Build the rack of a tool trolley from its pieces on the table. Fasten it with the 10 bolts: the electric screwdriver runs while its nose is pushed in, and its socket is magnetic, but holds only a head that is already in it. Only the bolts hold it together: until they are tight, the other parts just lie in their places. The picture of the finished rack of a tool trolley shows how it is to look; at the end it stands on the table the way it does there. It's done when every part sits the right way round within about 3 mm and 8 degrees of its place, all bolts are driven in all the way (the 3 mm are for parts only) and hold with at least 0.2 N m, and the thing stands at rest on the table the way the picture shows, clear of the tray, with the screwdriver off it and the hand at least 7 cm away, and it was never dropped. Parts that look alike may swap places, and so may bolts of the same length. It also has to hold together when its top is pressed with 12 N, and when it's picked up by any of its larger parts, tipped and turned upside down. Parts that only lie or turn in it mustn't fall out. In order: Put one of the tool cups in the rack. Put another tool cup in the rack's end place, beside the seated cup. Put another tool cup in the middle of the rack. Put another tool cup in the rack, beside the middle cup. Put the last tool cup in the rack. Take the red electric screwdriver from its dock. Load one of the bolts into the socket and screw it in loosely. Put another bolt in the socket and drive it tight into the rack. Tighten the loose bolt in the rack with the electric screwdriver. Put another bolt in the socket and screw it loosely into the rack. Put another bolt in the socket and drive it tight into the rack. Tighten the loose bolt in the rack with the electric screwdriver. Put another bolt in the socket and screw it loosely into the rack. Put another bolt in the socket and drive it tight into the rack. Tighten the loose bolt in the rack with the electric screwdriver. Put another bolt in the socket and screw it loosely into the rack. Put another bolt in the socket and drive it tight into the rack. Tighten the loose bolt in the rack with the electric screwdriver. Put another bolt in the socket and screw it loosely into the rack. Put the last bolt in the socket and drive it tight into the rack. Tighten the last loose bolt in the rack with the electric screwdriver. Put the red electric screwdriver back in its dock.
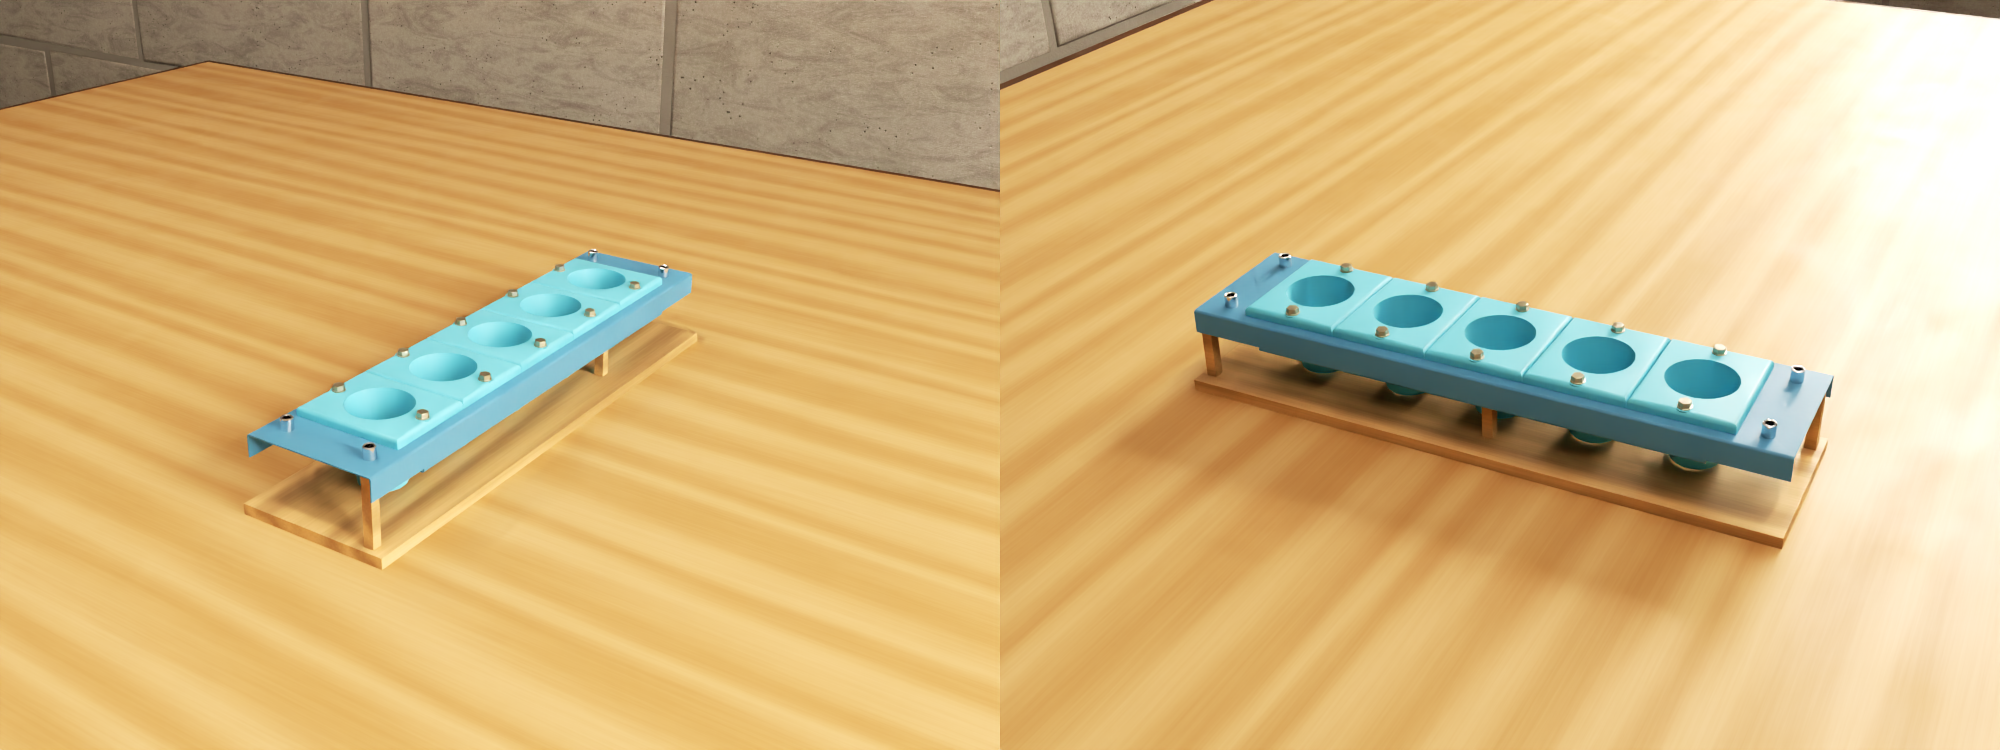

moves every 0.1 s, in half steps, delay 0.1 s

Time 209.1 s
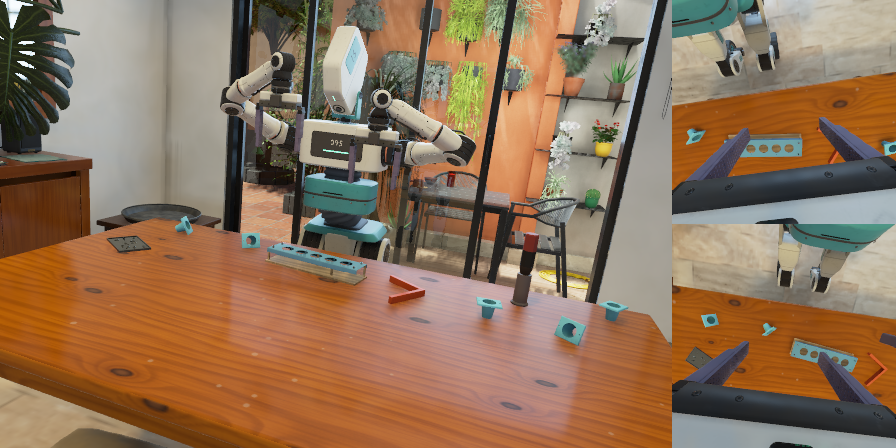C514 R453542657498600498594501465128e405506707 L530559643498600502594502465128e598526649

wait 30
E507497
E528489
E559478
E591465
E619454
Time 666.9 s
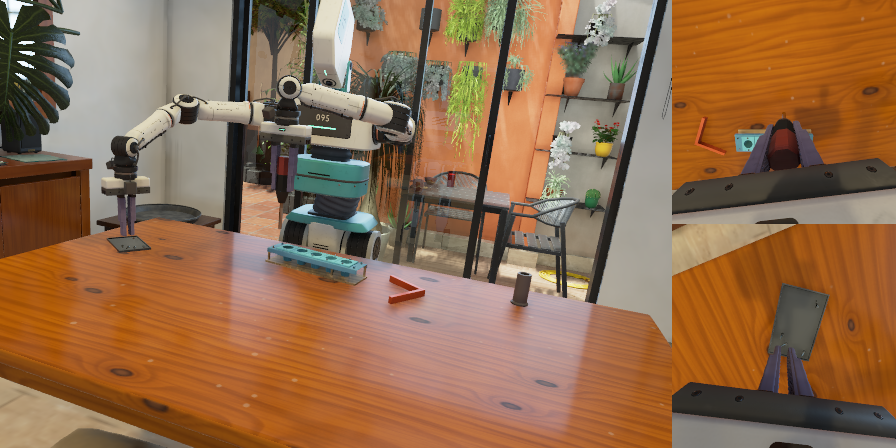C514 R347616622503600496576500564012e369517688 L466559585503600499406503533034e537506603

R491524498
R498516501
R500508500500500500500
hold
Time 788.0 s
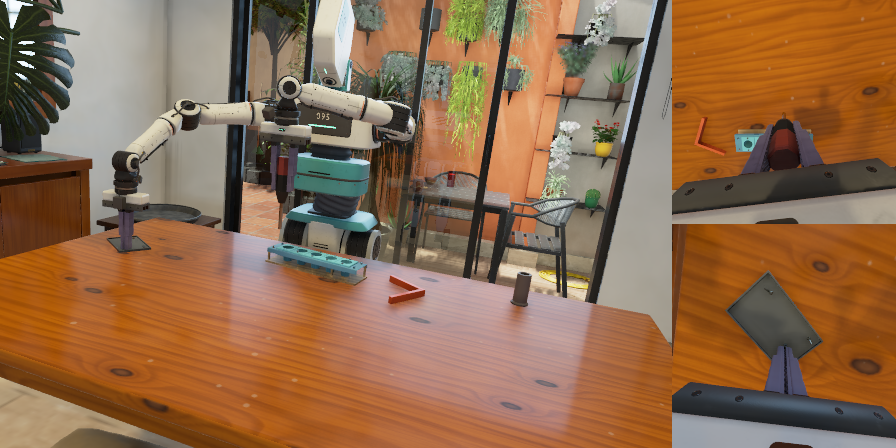C514 R346626620498600498598501482002e371521683 L466559585503600499406503533034e537506603

R514464498496486495500
R529466494493468491500
R546472485490450486500
R561484481484434481500
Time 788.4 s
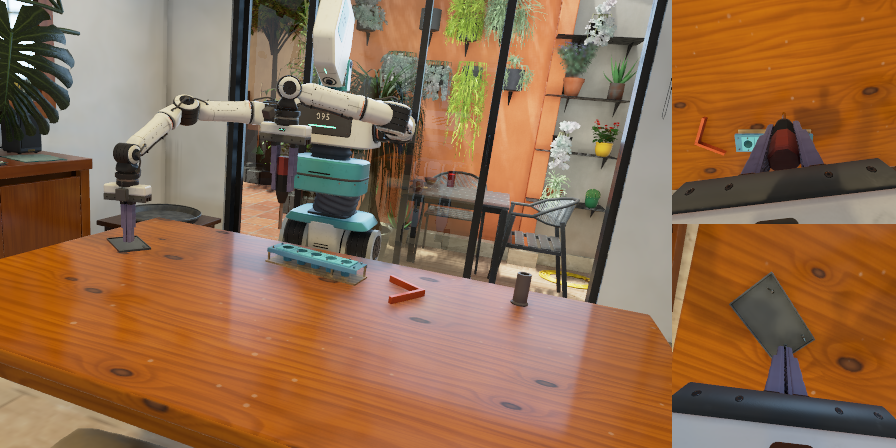C514 R350619619502600494600498495002e369517687 L466559585503600499406503533034e537506603

R571492480478424479500
R575494479474420480500
R575492477469420484500
R575492477465422485500
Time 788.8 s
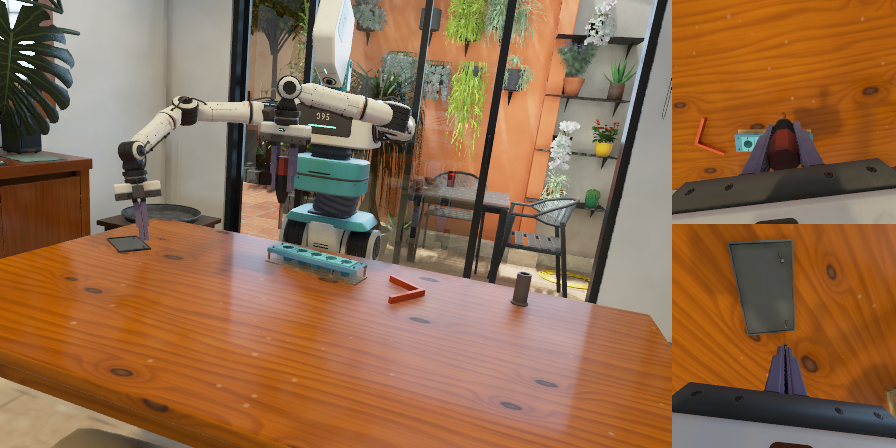C514 R366616615521597486586488549002e367519690 L466559585503600499406503533034e537506603

R577492477461422486500
R577492478457424489500
R575490479454426490500
R573490480450428491500
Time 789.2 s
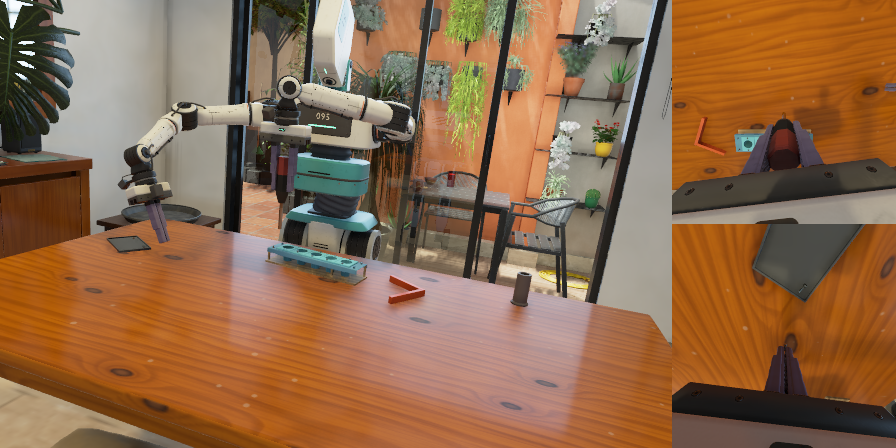C514 R383614612541588478542503591002e367524693 L466559585503600499406503533034e537506603

R573490478446432492500
R573490478441434496500
R575490477437436497500
R573488480435440499500e509532502
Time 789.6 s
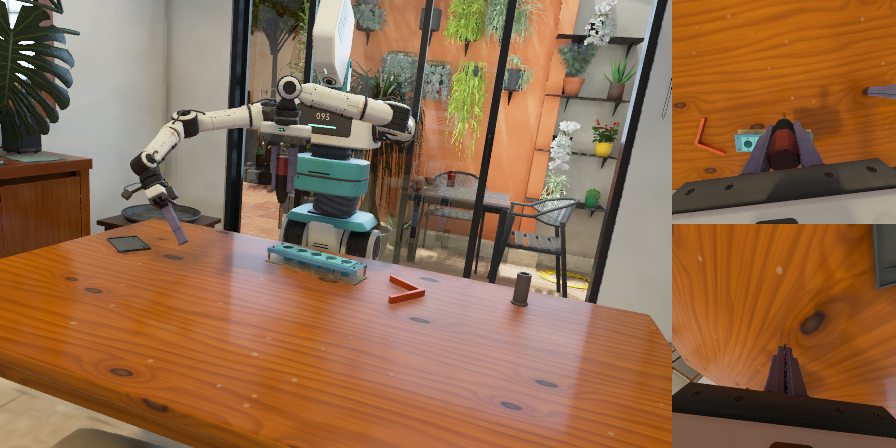C514 R399612608559575471493540591002e367531695 L466559585503600499406503533034e537506603

R573488480434444500500
R571488480430448501500
R572490482428450501500
R571488480424454504500
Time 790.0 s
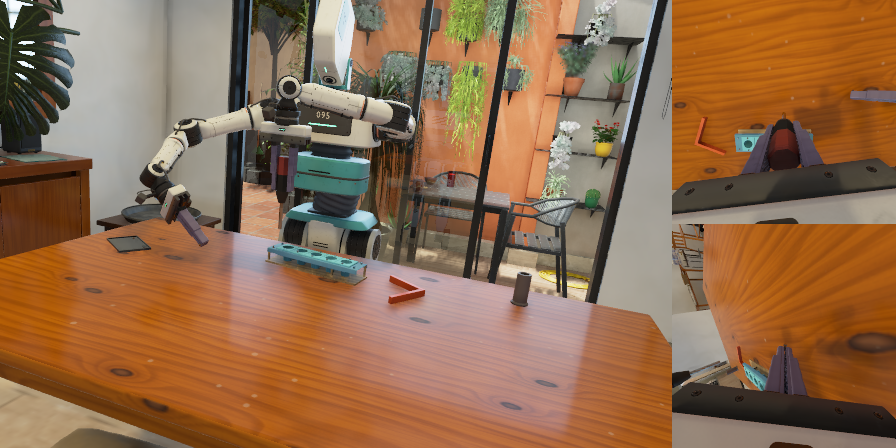C514 R414610604573559466461577550002e370539696 L466559585503600499406503533034e537505603

R573488478422458505500
R571486478421462506500
R569486481419466508500
R569486481417470509500
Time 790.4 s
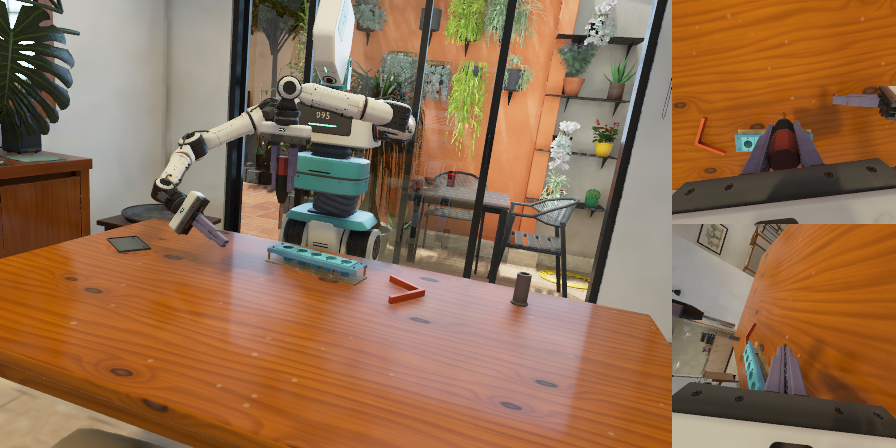C514 R430608598583541463451586485002e376550695 L466559585503600499406503533034e537505603

R571486480417476509500
R571486480415480509500
R569488481415484509500
R567488481419488508500e553546481
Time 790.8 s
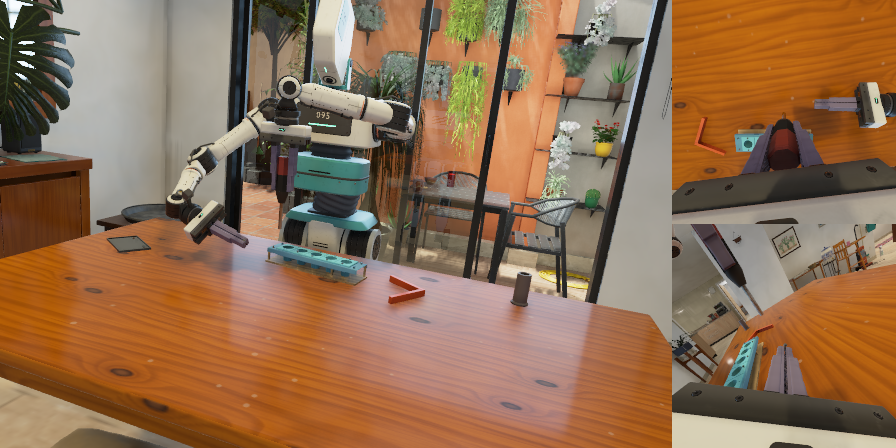C514 R443605593588524460454560435002e385562692 L466559585503600499406503533034e537505603

R563488480427492508500
R557490480446496507500
R553492481466500505500
R545492483482500503500
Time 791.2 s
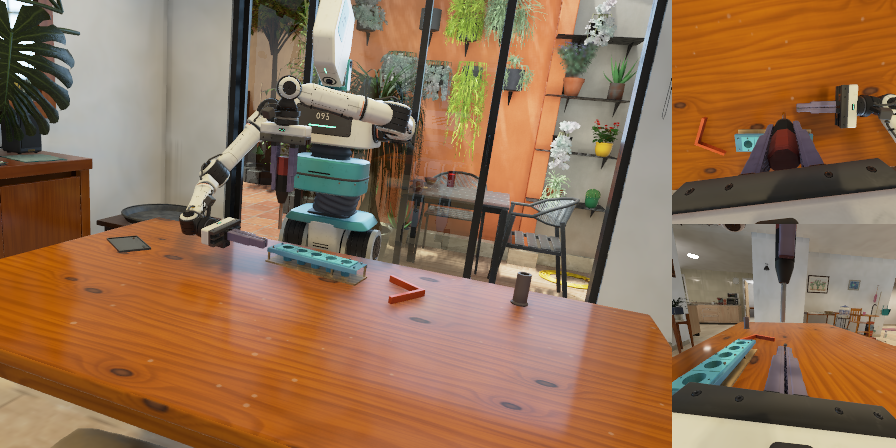C514 R459602586591505459458508409002e397571688 L466559585503600499406503533034e537506603

R536494486
R523496487
R514498492
hold
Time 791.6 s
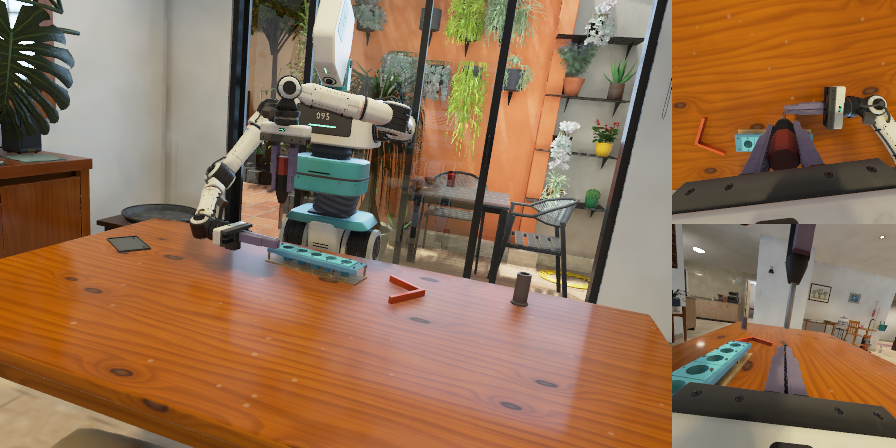C514 R467600583591503458458501409002e401572685 L466559585503600499406503533034e537506603

hold
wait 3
R500500500500500500509
hold
hold
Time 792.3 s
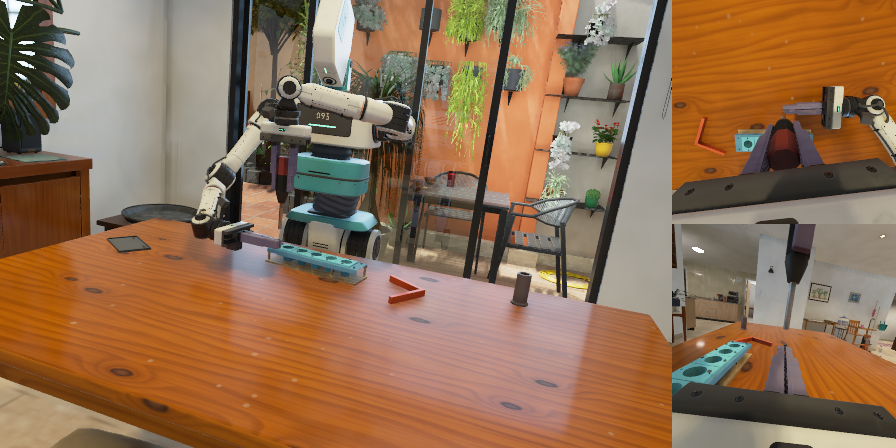C514 R468600582591503458458501409002e402572684 L466559585503600499406503533034e537506603

hold
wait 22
L500504500
L498512499
L497518497
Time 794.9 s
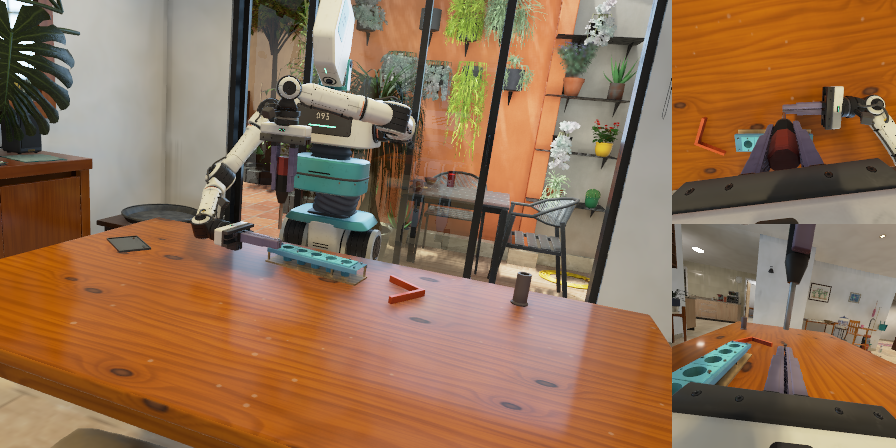C514 R468600582591503458458501409002e402572684 L466559585503600499406503533034e537506603

L497520497
L498516499
L500508500
L500504500
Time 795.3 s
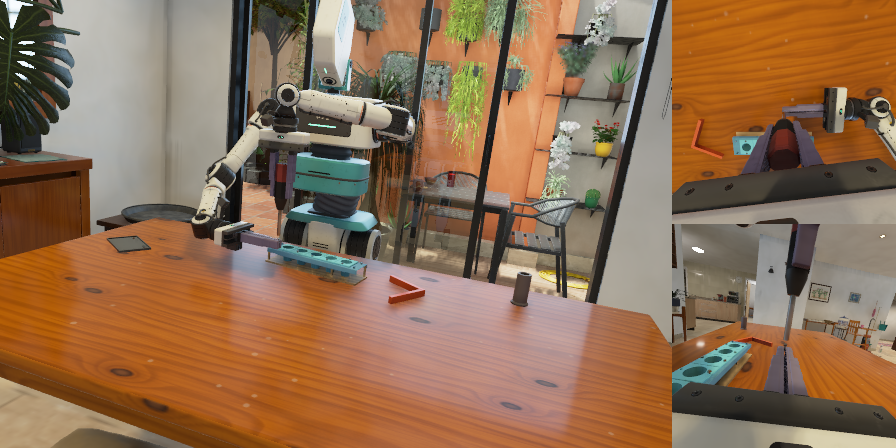C514 R468600582591503458458501409002e402572684 L465564585503600500406503533034e537508603

L500506500
L500506500
L501506502
R501498502 L501506502
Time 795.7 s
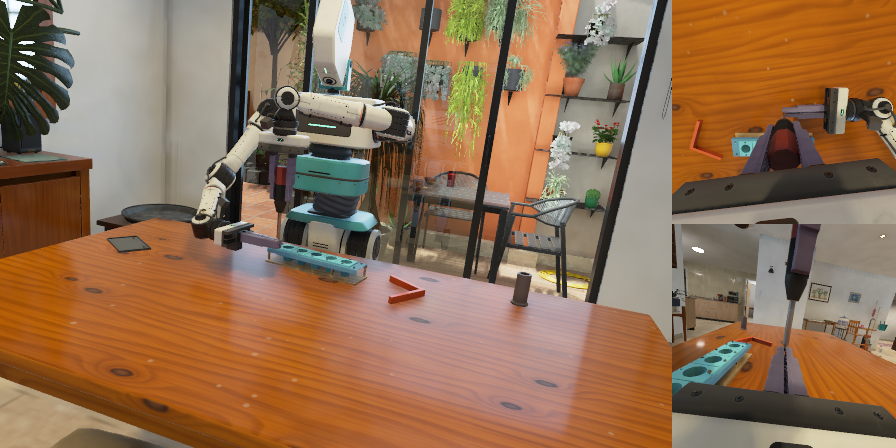C514 R468600582591503458458501409002e402572684 L465565584503600499406503533034e537509603

L500508500
R502494499499500498509 L500508500
hold
L502500499
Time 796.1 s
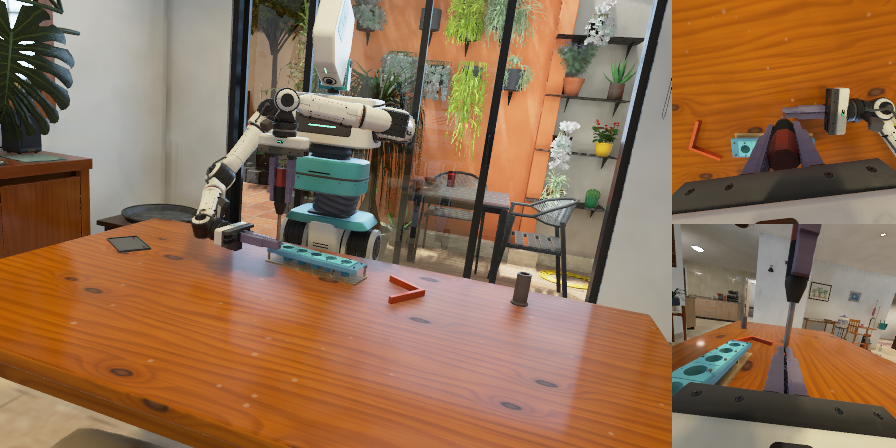C514 R468601583591504458458501409002e402572684 L465567585503600500406503533034e537509603

R500494500498500499500 L502496499
L504496499
L504496499
R500498500 L502500499
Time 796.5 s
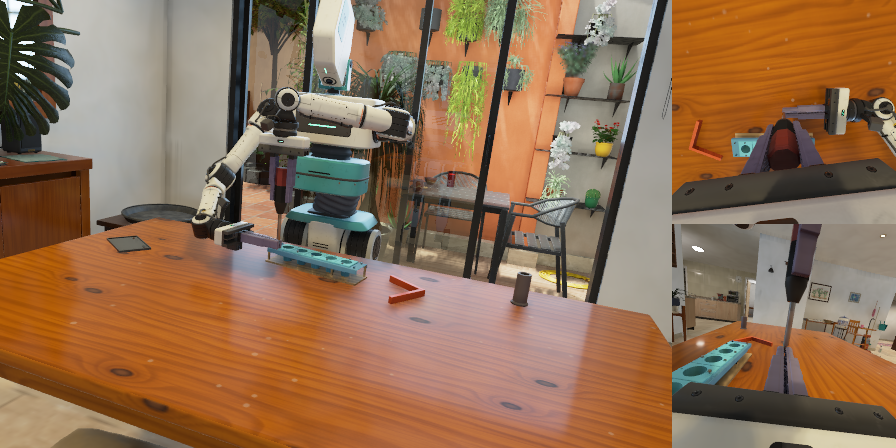C514 R468600583591503458458500409003e402572684 L466566584502600499406502533034e537509602

L500504500
L500508500
L502508499
L502510499
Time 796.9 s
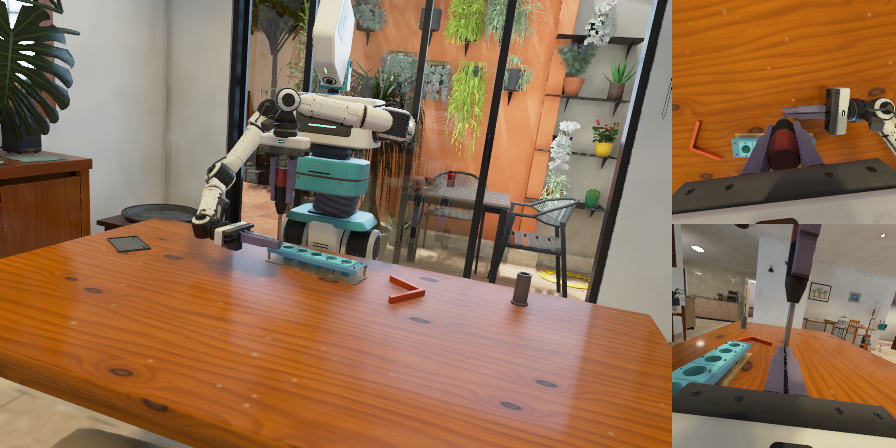C514 R468601582591503458458501409003e402572684 L466566584503600500406503533034e537510602

L502510499
hold
hold
L500506500
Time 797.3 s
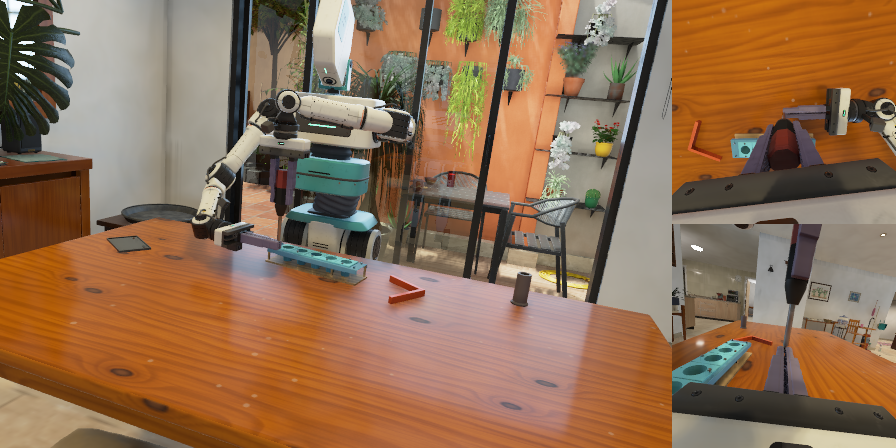C514 R468601582591503458458501409003e402572684 L466567584502600500406502533034e537510602

hold
hold
R501496502
hold
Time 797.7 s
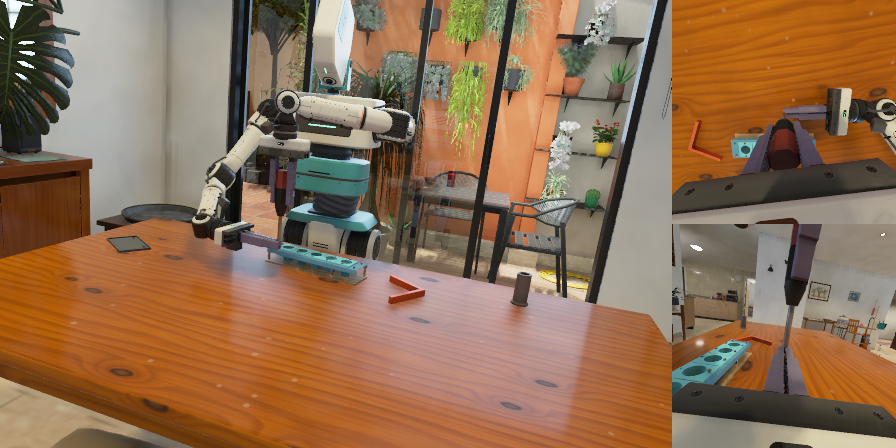C514 R468601582591504458458501409003e402572685 L466568584503600500406503533034e537510602

L502504499
hold
R502494499 L502504499
hold
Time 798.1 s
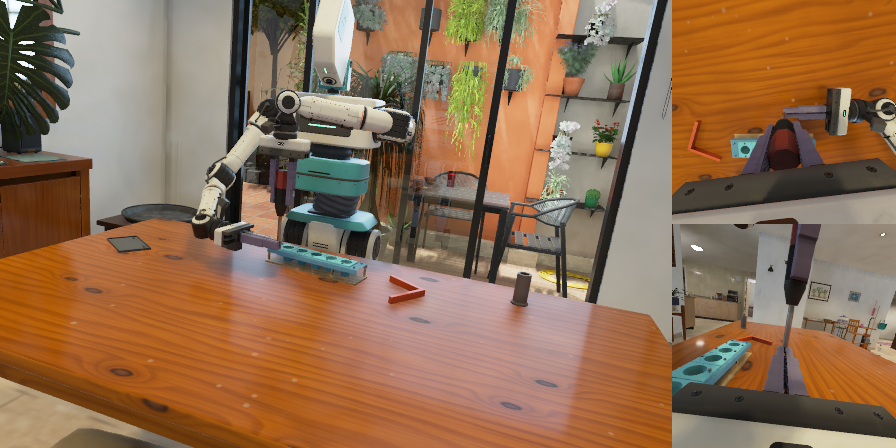C514 R468601582591504458458501409003e402572684 L466568584502600500406502533034e538510602

R500496500
hold
hold
R501496502499500498515
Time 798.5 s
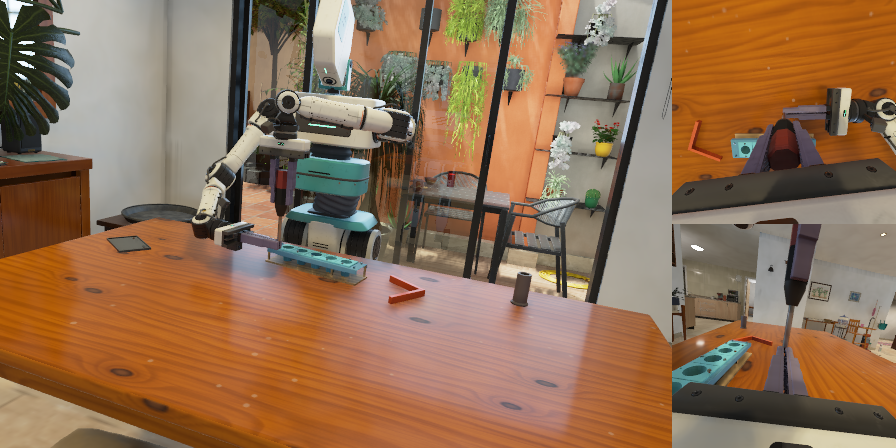C514 R468601582591504458458501409003e402572684 L466568584503600499406503533034e537510602

R501496502499500498513
hold
hold
hold
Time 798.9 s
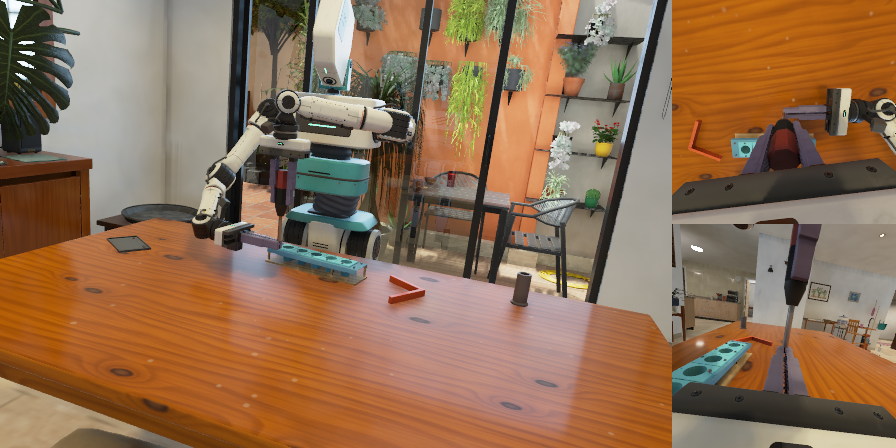C514 R468601583591503458458501409013e402572685 L466568584503600500406503533034e537510602

hold
hold
hold
hold
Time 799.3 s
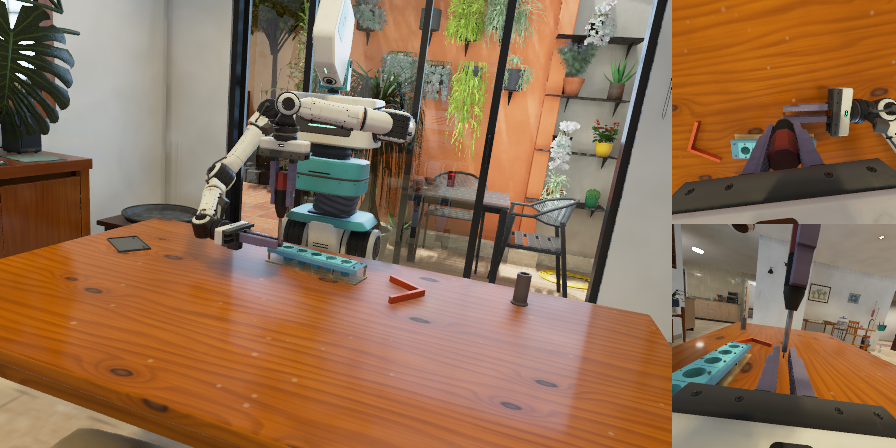C514 R468600582591502458458501409016e402572684 L466569584503600499406503533034e538511602

hold
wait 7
L500494500
L500488500
L501478502
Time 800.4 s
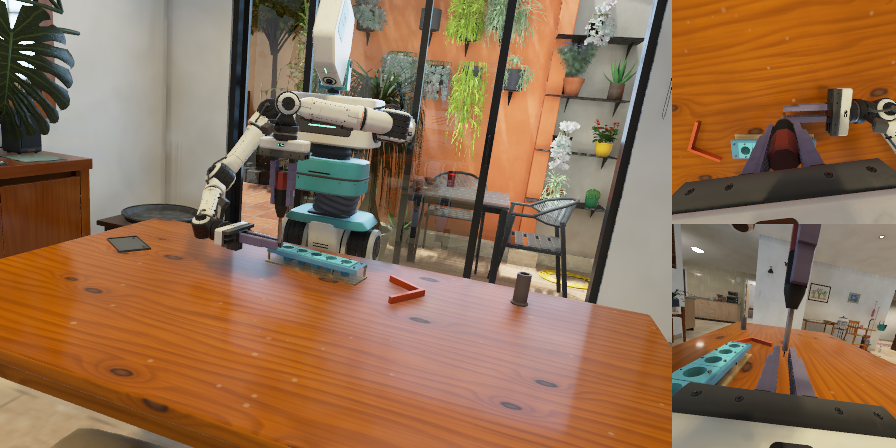C514 R468600583591502458458501409016e402572684 L466568584503600499406503533034e538510602

L501468504
L503466510
L509476526
R499500504501498502500 L518488543
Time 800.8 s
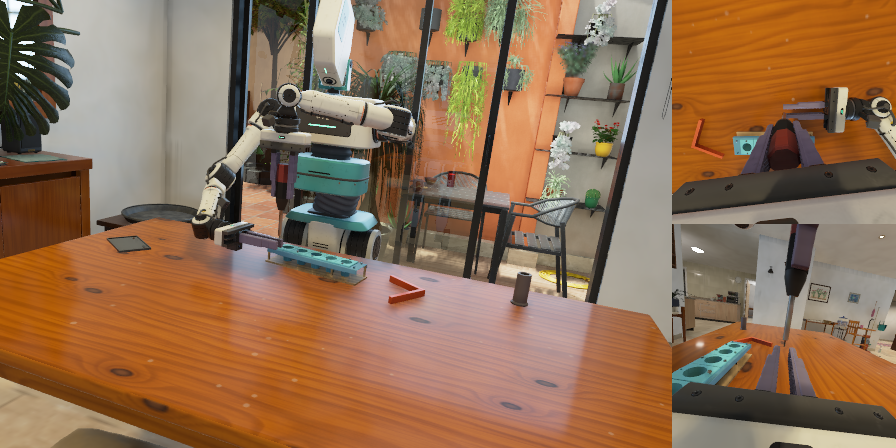C514 R468600583591502458458501409016e402572685 L466563585503600499406503533034e538508603

R500502515502496506500 L526502557
R498502530501492510500 L530510569
R496506553503484518500 L532514576
R495506570505478524500 L532514576
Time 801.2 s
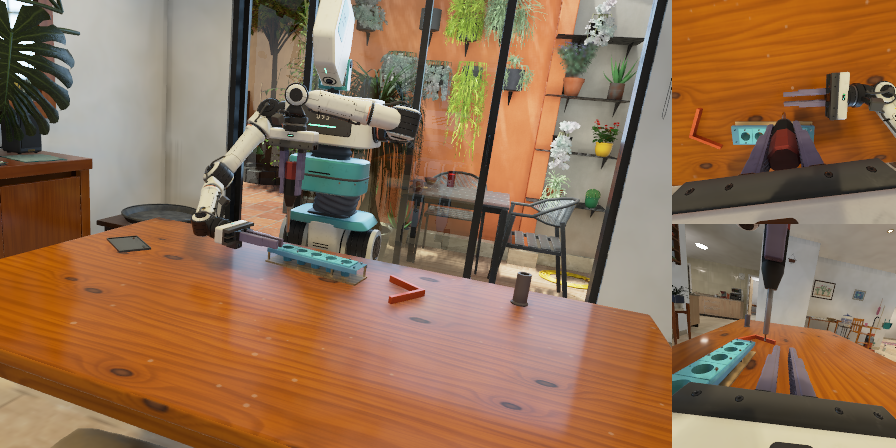C514 R468601586592507461461500408016e399572686 L472563597502600499406503533034e545508601

R492506575505476524500 L529516575
R490510577505476524500 L529516573
R492510581505474526500 L533516572
R492508581505474526500 L531516568
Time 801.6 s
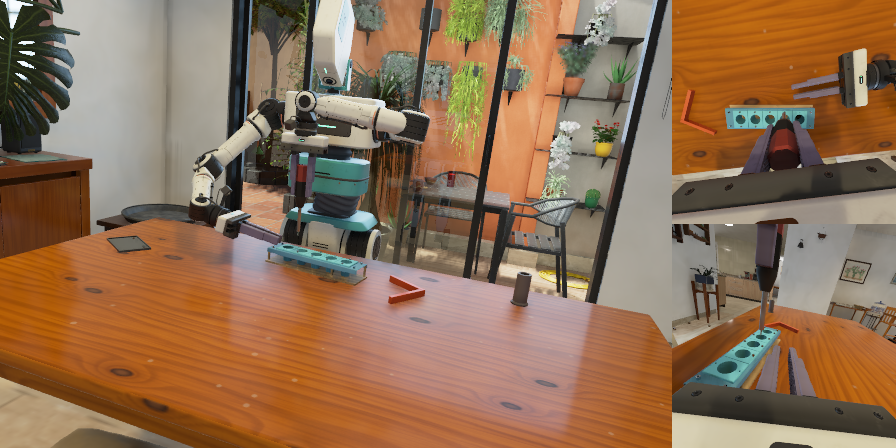C514 R466603602594525477477497403016e388566692 L478567613502600499406503533034e551510601

R491508579505474524500 L526518555
R490510575505474524500 L517520539
R489510572506476521500 L508522523
R490514561505478517497 L503522510
